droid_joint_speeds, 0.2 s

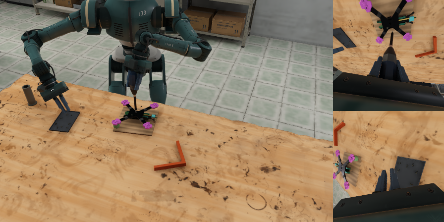R joints 47 69 -54 102 -91 56 12, 502 -296 90, 38 43 -82, 28 -90 -35, 10. L joints 78 24 -63 100 66 -91 33, 520 26 229, 38 -27 -89, 57 82 0, 34. Torso joints 335. Base. Camera 1518 139 905, -77 3 -63, 3 100 0

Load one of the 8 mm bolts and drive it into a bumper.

[0.46, -0.47, -0.23, -0.41, -0.53, 1.04, 0.91, 0.91, -0.11, 0.06, -0.04, 0.06, -0.07, 0.08, -0.01, 1.00, -0.001, 0.000, 0.000, 0.00]
